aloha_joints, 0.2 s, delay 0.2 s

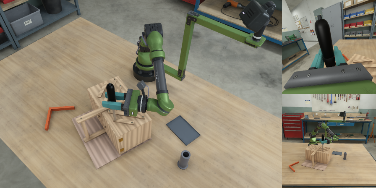R joints -43 40 3 80 -131 130 -107, 466 169 1067, 51 -86 -1, -86 -51 0, 34. Camera 813 622 1745, -50 -41 -76, -63 77 0
[-0.754, 0.694, 0.052, 1.394, -2.290, 2.273, -1.862, 0.36]

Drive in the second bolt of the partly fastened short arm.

[-0.755, 0.703, 0.051, 1.396, -2.291, 2.276, -1.849, 0.00]
